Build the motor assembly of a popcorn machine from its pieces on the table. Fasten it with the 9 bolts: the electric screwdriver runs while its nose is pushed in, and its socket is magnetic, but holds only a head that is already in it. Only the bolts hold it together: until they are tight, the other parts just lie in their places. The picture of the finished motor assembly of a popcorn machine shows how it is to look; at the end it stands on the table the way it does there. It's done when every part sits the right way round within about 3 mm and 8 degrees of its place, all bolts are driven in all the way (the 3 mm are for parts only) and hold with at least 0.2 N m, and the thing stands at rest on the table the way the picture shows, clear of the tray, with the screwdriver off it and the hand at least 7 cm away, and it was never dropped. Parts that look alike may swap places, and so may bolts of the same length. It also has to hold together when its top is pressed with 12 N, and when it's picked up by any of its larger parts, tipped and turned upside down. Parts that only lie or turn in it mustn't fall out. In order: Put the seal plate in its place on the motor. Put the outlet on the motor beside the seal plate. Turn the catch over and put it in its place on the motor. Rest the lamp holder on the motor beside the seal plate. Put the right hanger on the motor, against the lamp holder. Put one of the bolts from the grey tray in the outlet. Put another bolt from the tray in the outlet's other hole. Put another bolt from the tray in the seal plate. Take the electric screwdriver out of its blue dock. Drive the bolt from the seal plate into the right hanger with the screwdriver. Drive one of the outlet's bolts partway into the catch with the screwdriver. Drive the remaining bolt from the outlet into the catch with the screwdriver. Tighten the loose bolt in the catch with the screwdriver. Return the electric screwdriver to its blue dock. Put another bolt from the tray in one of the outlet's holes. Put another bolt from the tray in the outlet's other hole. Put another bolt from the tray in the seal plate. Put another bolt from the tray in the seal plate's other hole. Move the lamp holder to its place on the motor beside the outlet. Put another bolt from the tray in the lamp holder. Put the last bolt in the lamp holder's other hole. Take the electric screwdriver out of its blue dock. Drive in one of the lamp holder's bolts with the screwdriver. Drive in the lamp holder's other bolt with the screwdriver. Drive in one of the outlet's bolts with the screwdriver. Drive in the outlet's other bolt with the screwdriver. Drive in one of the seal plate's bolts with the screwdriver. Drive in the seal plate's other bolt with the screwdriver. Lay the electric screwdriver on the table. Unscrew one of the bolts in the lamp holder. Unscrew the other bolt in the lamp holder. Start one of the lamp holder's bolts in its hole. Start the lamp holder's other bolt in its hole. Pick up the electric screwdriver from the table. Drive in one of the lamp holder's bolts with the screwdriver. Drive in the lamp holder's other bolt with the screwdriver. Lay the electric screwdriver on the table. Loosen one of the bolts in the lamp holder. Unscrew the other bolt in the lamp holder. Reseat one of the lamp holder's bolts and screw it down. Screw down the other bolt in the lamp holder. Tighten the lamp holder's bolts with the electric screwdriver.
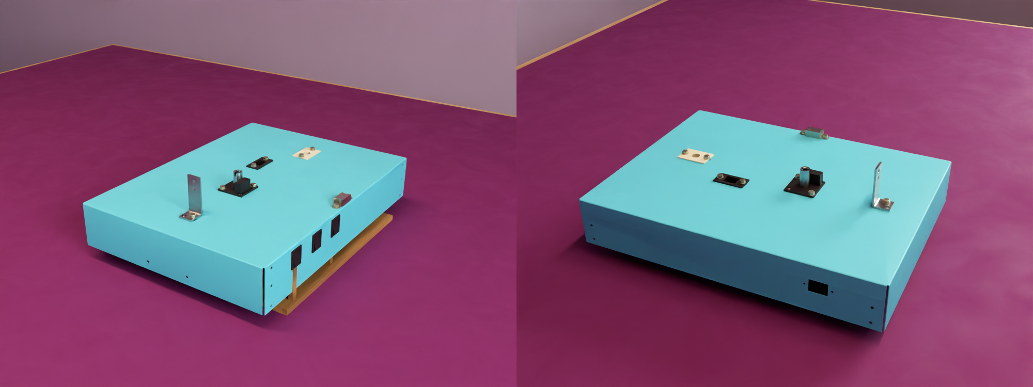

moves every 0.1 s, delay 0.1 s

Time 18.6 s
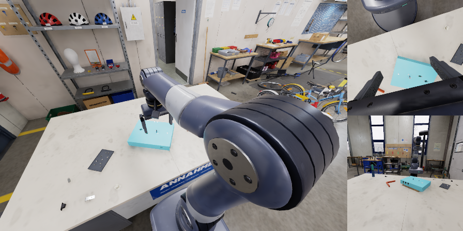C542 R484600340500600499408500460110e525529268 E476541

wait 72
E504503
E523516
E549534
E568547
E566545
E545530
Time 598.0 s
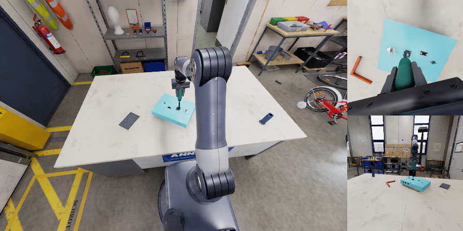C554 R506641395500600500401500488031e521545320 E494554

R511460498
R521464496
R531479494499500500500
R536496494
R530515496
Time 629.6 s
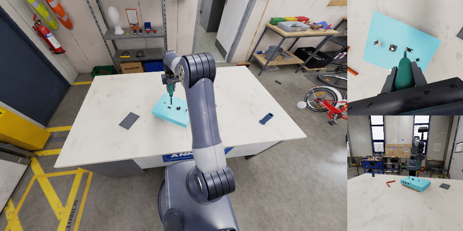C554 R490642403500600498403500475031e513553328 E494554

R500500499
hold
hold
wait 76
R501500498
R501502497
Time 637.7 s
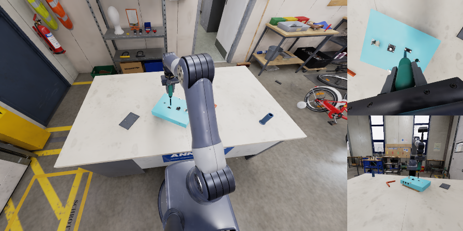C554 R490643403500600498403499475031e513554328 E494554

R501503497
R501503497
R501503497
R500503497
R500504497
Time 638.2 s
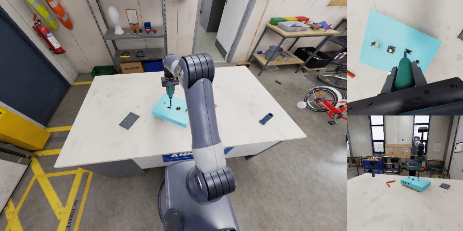C554 R490646402500600498403499475031e512553328 E494554

R500504498
R501502499
R501500499
hold
hold
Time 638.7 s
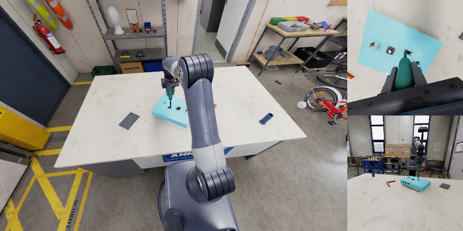C554 R490648401500600498403499475031e512554328 E494554

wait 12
R501499499
R501500499
R500501499
R500501499
hold
R501499500
R501499500
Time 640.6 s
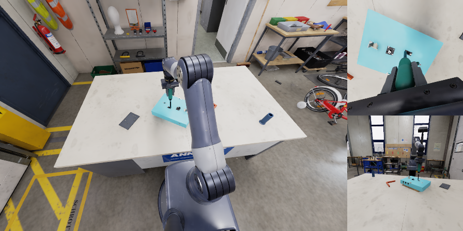C554 R490649401500600498403499475031e512554328 E494554

R501500499
hold
R500499499
hold
R500499499
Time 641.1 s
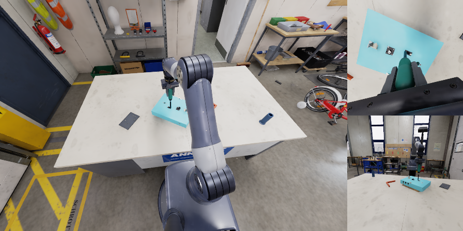C554 R489649401500600498403499475031e512555329 E494554

hold
R501500499
hold
R501498499
hold
hold
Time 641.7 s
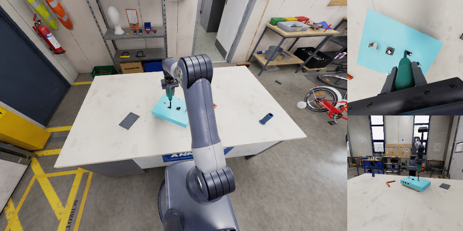C554 R489649401500600498403499475031e512555329 E494554

hold
hold
hold
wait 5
R500499499
hold
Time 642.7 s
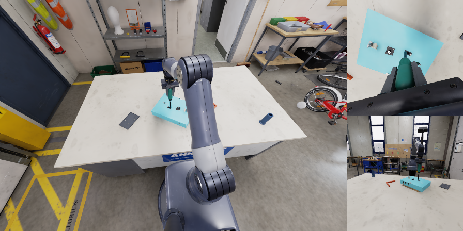C554 R489649401500600498403499475031e512554328 E494554

hold
hold
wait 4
R501493499
R502484500
R508477506501501500500
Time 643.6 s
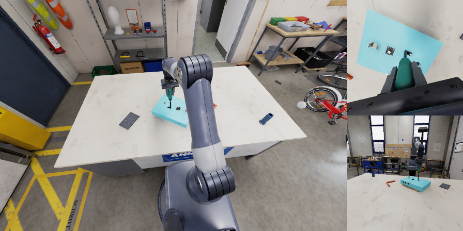C554 R489648401500600498403499475031e512554328 E494554

R517477517500503500500
R526482527500504500500
R532488534500505500500
R532492534500505500500
R529496531501504500500
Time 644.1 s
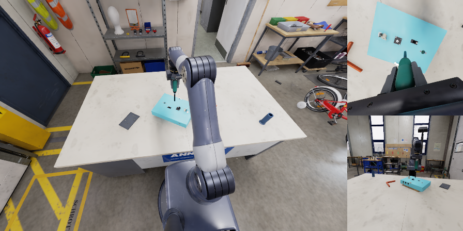C554 R501639415500600498402499481031e518561336 E494554

R524500528501504500500
R519503524501503500500
R513507517500502500500
R508510508
R504509503501501500500
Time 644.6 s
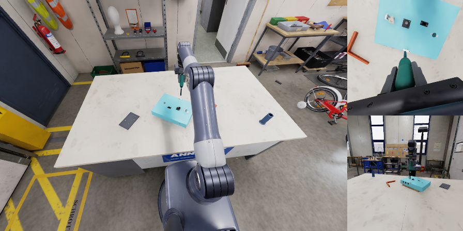C554 R511641427500600498401499487031e522575345 E494554

hold
hold
hold
hold
hold
hold
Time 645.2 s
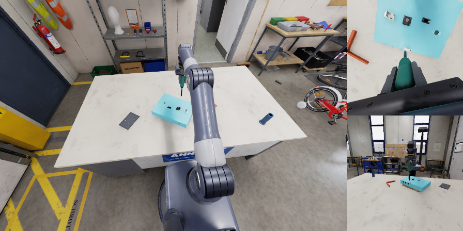C554 R512643428500600499401499487031e522574345 E494554

hold
hold
hold
hold
hold
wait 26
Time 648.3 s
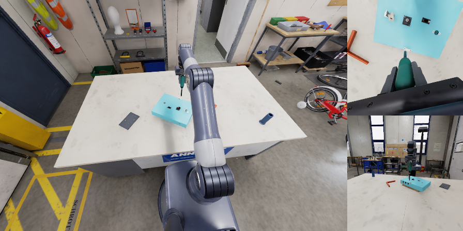C554 R512643428500600499401499487031e522574345 E494554

hold
hold
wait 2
R501500498
R501502497
R501503496
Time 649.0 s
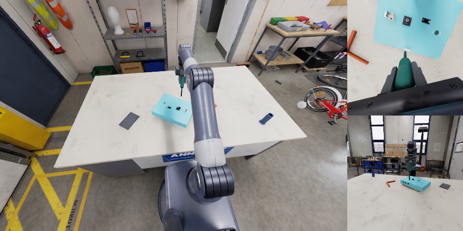C554 R512644428500600499401499487031e522574344 E494554

R501502496
R500503496
R500503497
R500504497
R501504498
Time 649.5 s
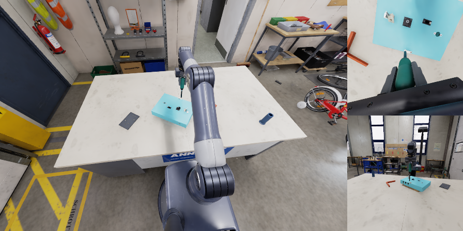C554 R512646426500600499401499487031e522573344 E494554

R501503499
hold
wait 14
R501499499
R501500499
R501501499
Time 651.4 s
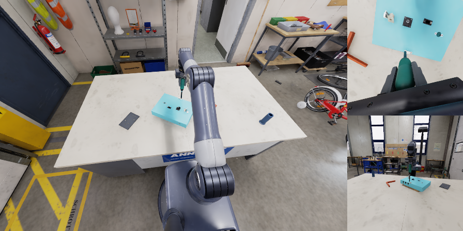C554 R512648426500600499401499487031e522573344 E494554

R500501498
R500500498
R500500498
hold
R500500499
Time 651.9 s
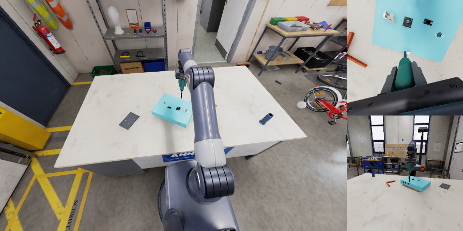C554 R512649426500600499401499487031e522573344 E494554

R501500499
R501500499
hold
R500500499
R500501498
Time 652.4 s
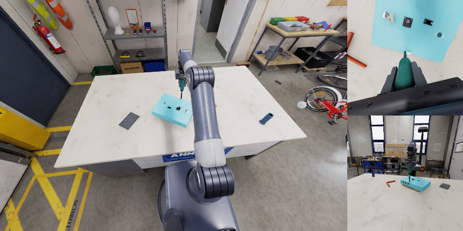C554 R512649426500600499401499488031e522573344 E494554

R501498499
hold
hold
R500498499
hold
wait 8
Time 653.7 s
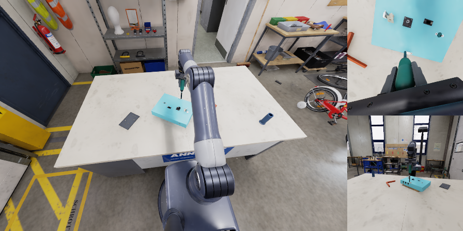C554 R512649426500600499401499487031e522573344 E494554

hold
hold
hold
hold
hold
hold
hold
R500499500
hold
hold
R501498499500500500500
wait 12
R500500499
R500501499
R501503499
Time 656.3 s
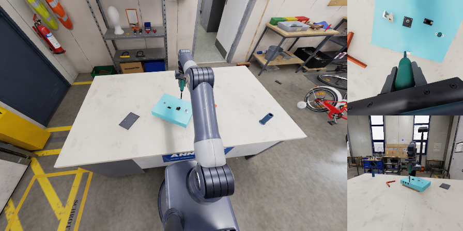C554 R512649426500600499401500488031e522573344 E494554

R501504499
R501504499
R501504499
hold
hold
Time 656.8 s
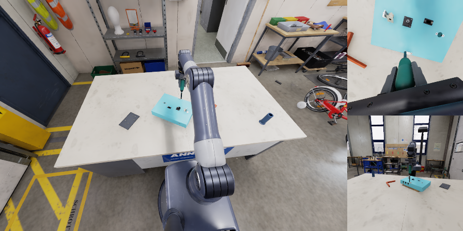C554 R512650426500600499401499487031e522574345 E494554

hold
hold
hold
hold
hold
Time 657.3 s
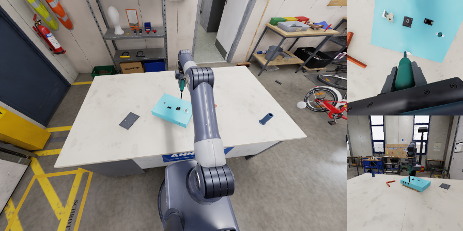C554 R512650426500600499401499487031e522574345 E494554

hold
hold
hold
hold
hold
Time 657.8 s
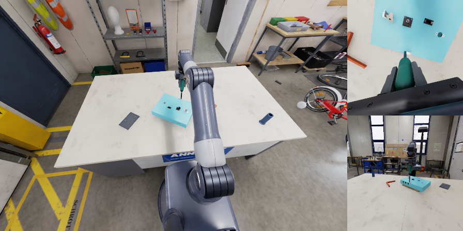C554 R512650426500600499401499487031e522574345 E494554

hold
hold
hold
hold
hold
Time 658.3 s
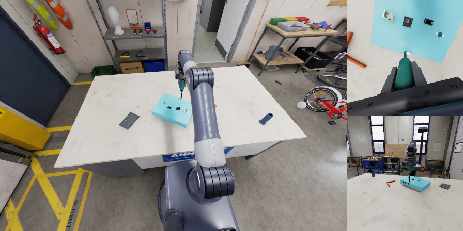C554 R512650426500600499401499487031e522574345 E494554

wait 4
R501500499
R501496499
R501491499
R501484498
R501481500
R502485505
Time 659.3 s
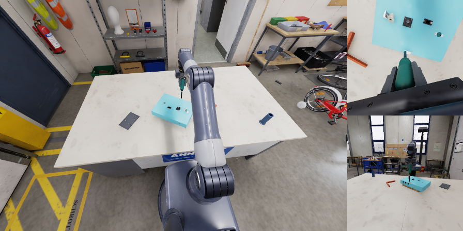C554 R512646426500600499401500487031e522572343 E494554

R502491505
hold
hold
hold
hold
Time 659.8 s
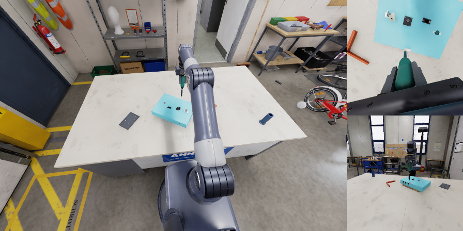C554 R512643428500600499401500487031e522574345 E494554

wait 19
R500493499
R499484499
R491480492500499500500
R478484482500497500500
R469490475500495500500
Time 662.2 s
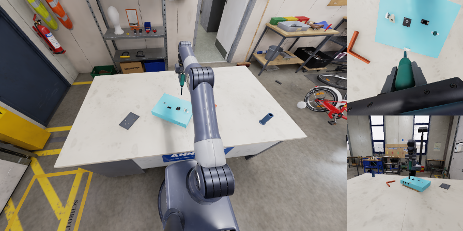C554 R509637426500600499401500486031e520569341 E494554

R465496471500494500500
R466501471500494500500
R467504472500494500500
R471506476499495500500
R476509480499496500500
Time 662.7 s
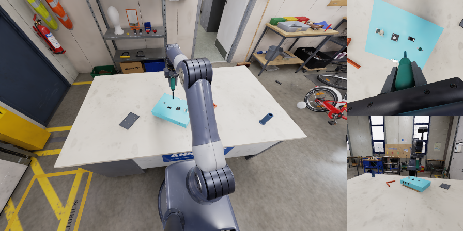C554 R491638411500600499403500476031e512558332 E494554

R484511486500497501500
R491511491
R496507496
hold
hold
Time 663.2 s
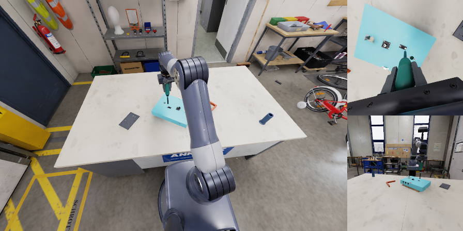C554 R484643406500600499404499472031e510557330 E494554

hold
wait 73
R501500497
R501501495
R501501495
R501501496
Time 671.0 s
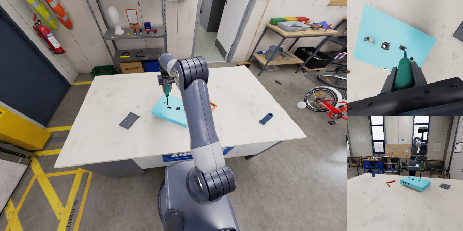C554 R484644405500600499404499472031e510557330 E494554

R501503496
R501503496
R501503497
R501504497
R501504498
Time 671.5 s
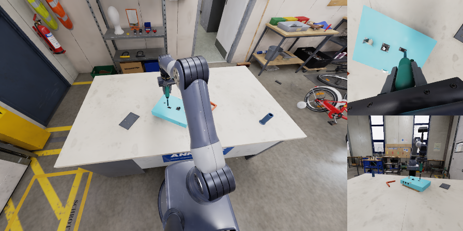C554 R484647403500600499404499472031e510556329 E494554

hold
hold
hold
R501498499
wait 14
R501500500
R500500500
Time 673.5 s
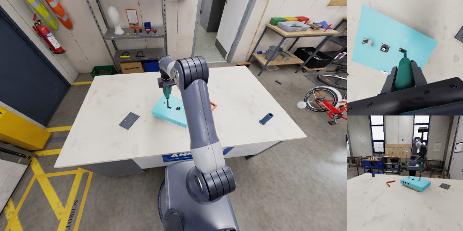C554 R484648403500600499404499472031e509557330 E494554

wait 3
R501499499
hold
R501499499
R501499499
R501500499
R501500499
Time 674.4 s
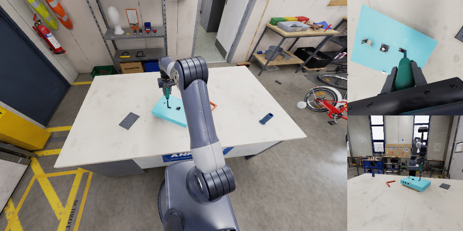C554 R484649403500600499404499472031e509557330 E494554

R501500499
R501498499
hold
hold
hold
hold
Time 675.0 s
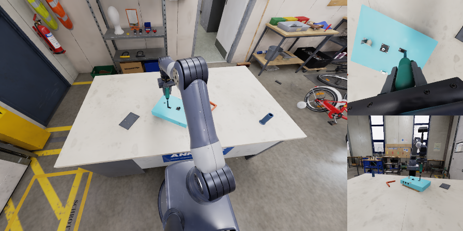C554 R484649403500600499404499472031e509557330 E494554

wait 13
R501499499
hold
hold
hold
R501500499
R500500498
R501498499
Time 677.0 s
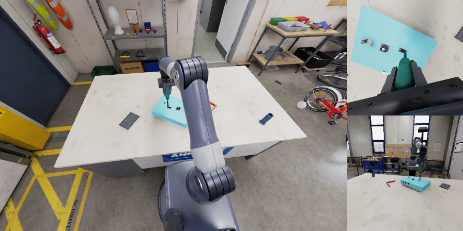C554 R484649403500600499404499472031e509557330 E494554

hold
R501499499
hold
hold
hold
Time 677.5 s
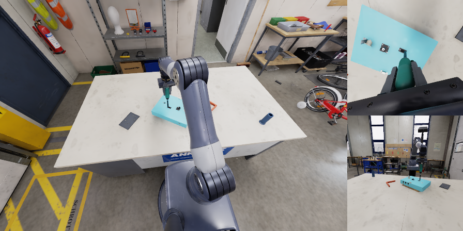C554 R484649403500600499404499472031e509557330 E494554

hold
hold
hold
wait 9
R501499500
R502499501
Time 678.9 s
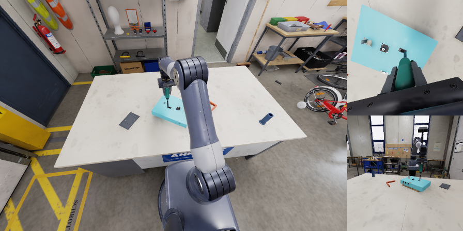C554 R484649403500600499404499472031e509557330 E494554

R502499502
R501499502
R501498501
hold
R501499500
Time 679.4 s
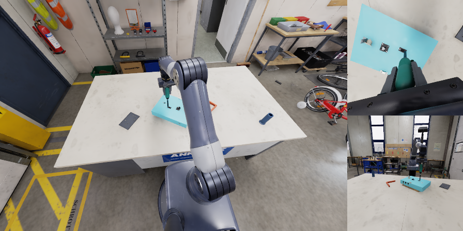C554 R484649404499600498404499472031e509558331 E494554

R501499499
R500499497
R500499497
R499499497
hold
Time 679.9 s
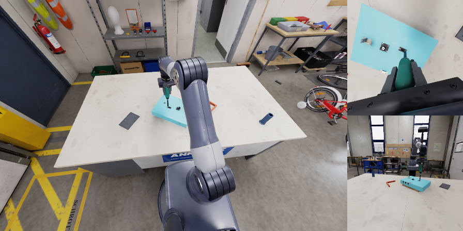C554 R484649404500600499404499472031e509557330 E494554

R500499497
R501499497
R502499498
hold
R502498500
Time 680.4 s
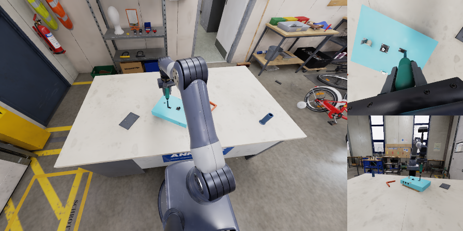C554 R484649403500600499404500472031e509557330 E494554

R502499501
hold
R500499500
hold
hold
